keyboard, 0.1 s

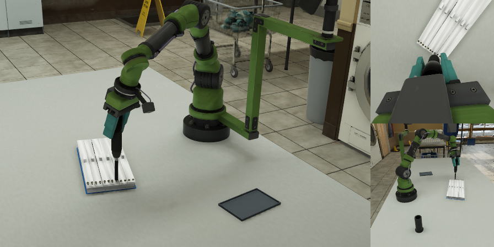R -177 591 1313, -29 95 14, 49 2 87, 37. Camera 1538, 1 40 92, 100 -3 0

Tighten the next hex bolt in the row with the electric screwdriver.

> f1 w1 x37
